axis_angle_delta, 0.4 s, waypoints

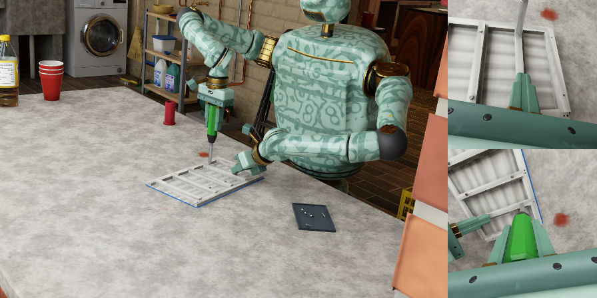R 484 -119 907, -1 -1 -100, 0 -100 1, 31. L 474 -17 792, -6 -76 -64, -100 9 -1, 0. Base. Camera 1642 1023 1415, -69 -64 -34, -70 70 9

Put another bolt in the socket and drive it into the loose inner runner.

right position: 0.0 0.0 -0.3; rotation: 0.89 -0.45 -0.03 0.2; gripper: 2.1
left position: 0.0 0.0 -0.2; rotation: 0.92 0.39 -0.03 0.3
base: 0.0 0.0 0.0
